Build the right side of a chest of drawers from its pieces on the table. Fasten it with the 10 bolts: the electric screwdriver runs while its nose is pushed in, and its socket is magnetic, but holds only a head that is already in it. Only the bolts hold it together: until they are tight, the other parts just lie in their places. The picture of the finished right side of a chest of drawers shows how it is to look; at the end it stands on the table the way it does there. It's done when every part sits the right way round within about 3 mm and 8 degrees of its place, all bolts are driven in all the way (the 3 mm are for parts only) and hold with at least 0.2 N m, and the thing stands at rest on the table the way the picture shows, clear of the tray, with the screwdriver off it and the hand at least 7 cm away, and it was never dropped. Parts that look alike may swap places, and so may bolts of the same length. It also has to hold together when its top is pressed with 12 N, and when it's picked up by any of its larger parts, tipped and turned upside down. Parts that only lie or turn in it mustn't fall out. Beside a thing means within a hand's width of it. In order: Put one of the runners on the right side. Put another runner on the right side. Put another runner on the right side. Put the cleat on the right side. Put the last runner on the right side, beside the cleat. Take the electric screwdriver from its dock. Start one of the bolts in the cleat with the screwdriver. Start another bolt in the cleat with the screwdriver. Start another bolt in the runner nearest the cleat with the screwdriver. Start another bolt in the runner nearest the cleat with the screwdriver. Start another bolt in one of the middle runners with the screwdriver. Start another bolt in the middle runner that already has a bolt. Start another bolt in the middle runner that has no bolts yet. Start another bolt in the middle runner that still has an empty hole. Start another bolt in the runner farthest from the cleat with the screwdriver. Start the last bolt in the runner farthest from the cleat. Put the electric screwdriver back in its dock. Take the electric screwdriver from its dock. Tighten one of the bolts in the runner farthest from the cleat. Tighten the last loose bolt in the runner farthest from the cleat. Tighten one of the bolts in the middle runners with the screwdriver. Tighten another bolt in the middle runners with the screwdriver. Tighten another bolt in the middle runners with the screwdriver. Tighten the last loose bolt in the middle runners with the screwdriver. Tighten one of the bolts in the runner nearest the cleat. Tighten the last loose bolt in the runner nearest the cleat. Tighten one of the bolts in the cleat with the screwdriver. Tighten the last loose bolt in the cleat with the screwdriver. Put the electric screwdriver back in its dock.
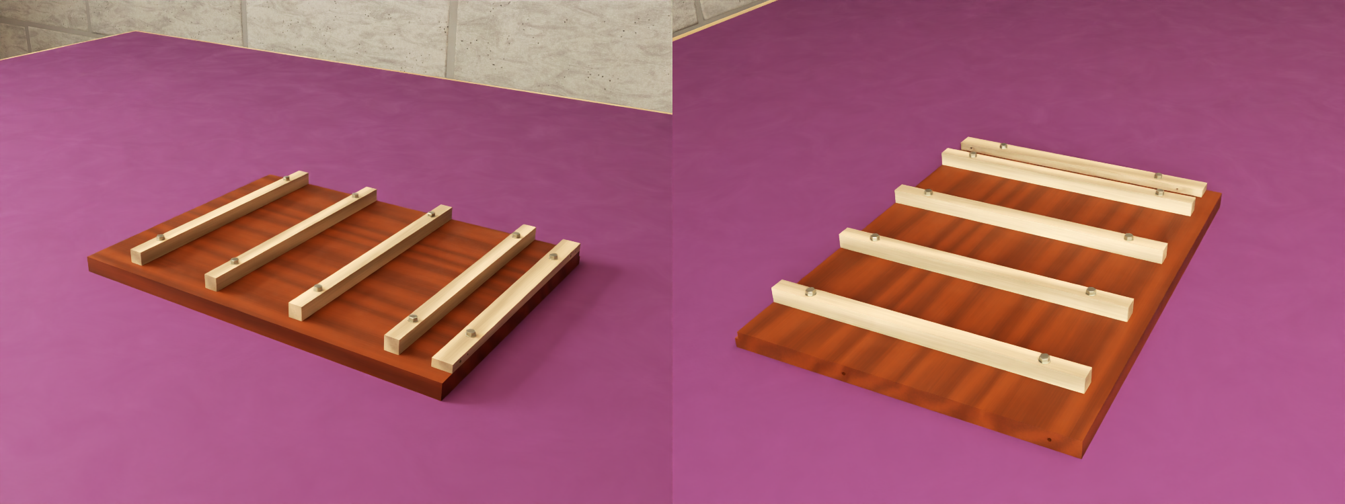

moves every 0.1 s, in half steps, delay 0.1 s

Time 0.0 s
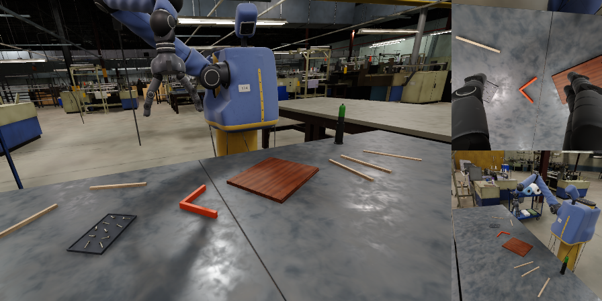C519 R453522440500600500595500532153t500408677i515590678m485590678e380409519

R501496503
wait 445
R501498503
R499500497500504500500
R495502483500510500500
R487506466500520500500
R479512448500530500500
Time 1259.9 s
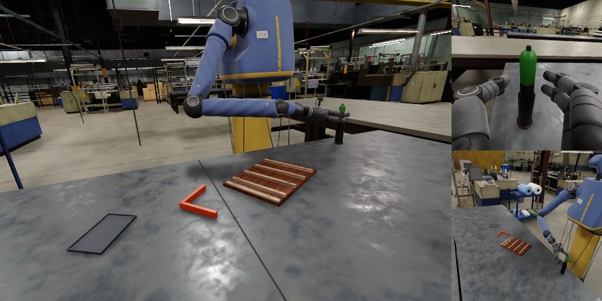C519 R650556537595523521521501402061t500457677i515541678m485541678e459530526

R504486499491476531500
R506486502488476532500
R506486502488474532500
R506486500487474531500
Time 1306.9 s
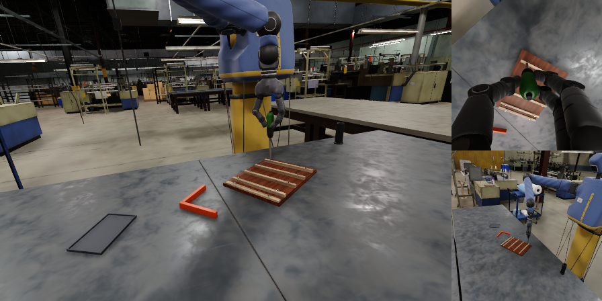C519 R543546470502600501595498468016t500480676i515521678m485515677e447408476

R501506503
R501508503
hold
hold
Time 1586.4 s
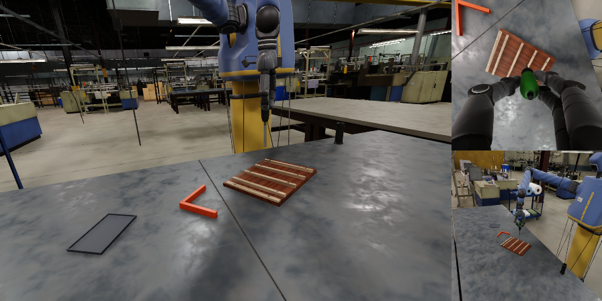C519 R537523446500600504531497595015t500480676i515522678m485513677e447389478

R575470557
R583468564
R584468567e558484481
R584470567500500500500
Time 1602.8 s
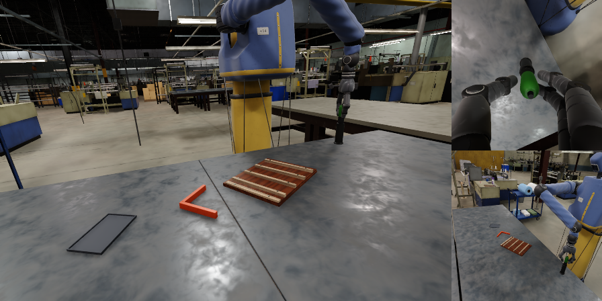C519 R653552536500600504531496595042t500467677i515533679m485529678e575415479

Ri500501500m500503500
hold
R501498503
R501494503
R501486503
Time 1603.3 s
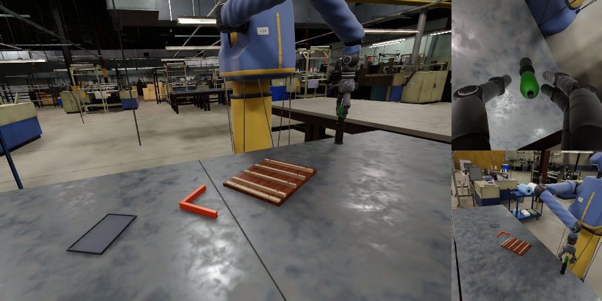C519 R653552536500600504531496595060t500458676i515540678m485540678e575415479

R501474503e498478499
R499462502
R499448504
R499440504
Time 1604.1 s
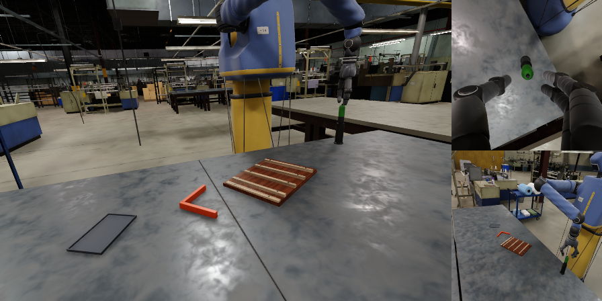C519 R653533536500600504531496595060t500458676i515540678m485540678e572402479

R501468503
R501478503
hold
hold
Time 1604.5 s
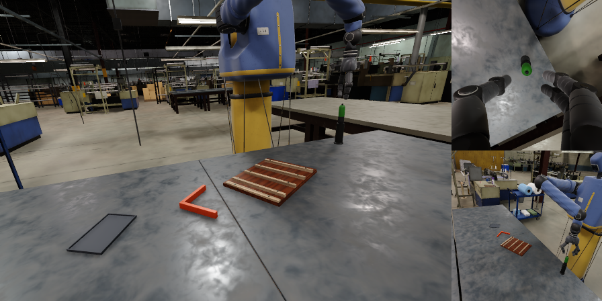C519 R653527536500600504531496595060t500458676i515540678m485540678e571397479

hold
hold
hold
hold
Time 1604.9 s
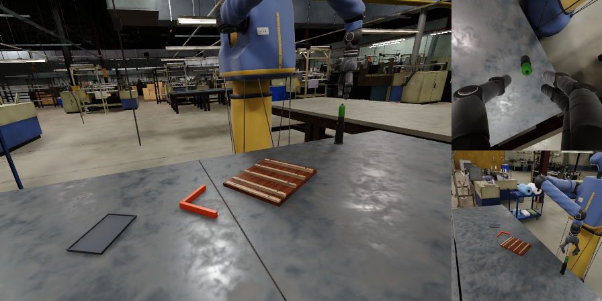C519 R653527536500600504532496595060t500458676i515540678m485540678e571397479

hold
hold
hold
hold
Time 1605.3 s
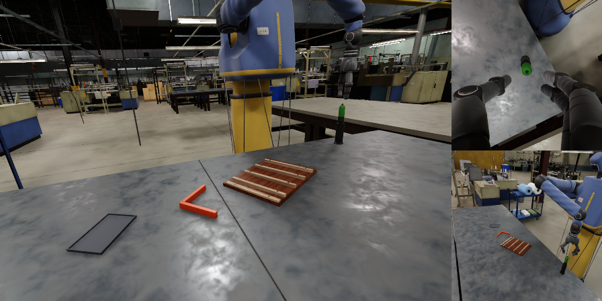C519 R653527536500600504531496595060t500458676i515540678m485540678e571397479

done
